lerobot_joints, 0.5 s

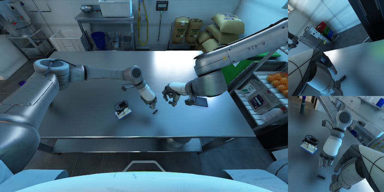R joints 109 66 -119 135 -137 31 -95, 449 -128 202, -4 10 -99, 80 61 3, 0, tips 18 39 122, 19 62 124, 6 47 80, -11 43 72. L joints 72 35 -91 83 -56 53 82, 504 -33 80, 10 -13 -99, 73 69 -2, 8, tips 17 -33 122, 18 -68 124, 6 -47 80, -11 -44 71. Torso joints 729. Base. Head 0 52. Camera 131 -1 661, 61 0 -79, 0 -100 0
{"right_j1.pos": 108.8, "right_j2.pos": 65.5, "right_j3.pos": -118.7, "right_j4.pos": 134.6, "right_j5.pos": -137.4, "right_j6.pos": 30.7, "right_j7.pos": -95.5, "right_grip.pos": 0, "right_thumb_x.pos": 17.8, "right_thumb_y.pos": 39.3, "right_thumb_z.pos": 122.3, "right_index_x.pos": 19.0, "right_index_y.pos": 61.9, "right_index_z.pos": 123.8, "right_middle_x.pos": 6.5, "right_middle_y.pos": 47.4, "right_middle_z.pos": 80.2, "right_ring_x.pos": -10.6, "right_ring_y.pos": 43.3, "right_ring_z.pos": 71.8, "left_j1.pos": 71.7, "left_j2.pos": 34.7, "left_j3.pos": -90.9, "left_j4.pos": 82.5, "left_j5.pos": -56.0, "left_j6.pos": 52.9, "left_j7.pos": 81.5, "left_grip.pos": 8, "left_thumb_x.pos": 16.9, "left_thumb_y.pos": -33.4, "left_thumb_z.pos": 122.1, "left_index_x.pos": 18.4, "left_index_y.pos": -68.2, "left_index_z.pos": 123.7, "left_middle_x.pos": 6.4, "left_middle_y.pos": -46.8, "left_middle_z.pos": 80.1, "left_ring_x.pos": -10.8, "left_ring_y.pos": -43.5, "left_ring_z.pos": 71.2, "t1.pos": 729.4, "forward.pos": 0.0, "left.pos": 0.0, "turn_left.pos": 0.0, "pan.pos": 0.0, "tilt.pos": 52.0}

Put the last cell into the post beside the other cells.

{"right_j1.pos": 108.8, "right_j2.pos": 65.5, "right_j3.pos": -118.7, "right_j4.pos": 134.6, "right_j5.pos": -137.4, "right_j6.pos": 30.7, "right_j7.pos": -95.5, "right_grip.pos": 0, "right_thumb_x.pos": 17.6, "right_thumb_y.pos": 39.9, "right_thumb_z.pos": 122.2, "right_index_x.pos": 18.8, "right_index_y.pos": 61.9, "right_index_z.pos": 123.6, "right_middle_x.pos": 6.5, "right_middle_y.pos": 47.5, "right_middle_z.pos": 80.3, "right_ring_x.pos": -10.6, "right_ring_y.pos": 43.3, "right_ring_z.pos": 71.9, "left_j1.pos": 69.4, "left_j2.pos": 29.7, "left_j3.pos": -90.7, "left_j4.pos": 79.7, "left_j5.pos": -58.0, "left_j6.pos": 46.9, "left_j7.pos": 80.7, "left_grip.pos": 11, "left_thumb_x.pos": 16.1, "left_thumb_y.pos": -31.0, "left_thumb_z.pos": 122.1, "left_index_x.pos": 17.5, "left_index_y.pos": -70.6, "left_index_z.pos": 123.7, "left_middle_x.pos": 6.2, "left_middle_y.pos": -46.8, "left_middle_z.pos": 79.9, "left_ring_x.pos": -10.8, "left_ring_y.pos": -43.5, "left_ring_z.pos": 71.3, "t1.pos": 729.4, "forward.pos": -0.1, "left.pos": -0.2, "turn_left.pos": 0.0, "pan.pos": 0.0, "tilt.pos": 52.0}
